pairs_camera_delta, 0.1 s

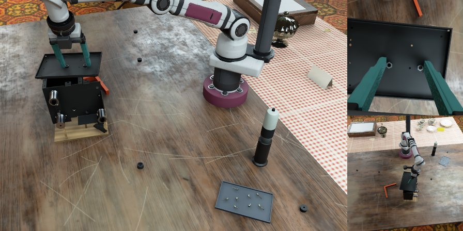R -295 -159 1009, -2 54 84, 100 -5 5, 64. Camera 795, 1 -75 -66

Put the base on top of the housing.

position x=-5 y=+20 z=+6 rotation rx=+0.1 ry=-6.3 rz=-4.9 grip=-10
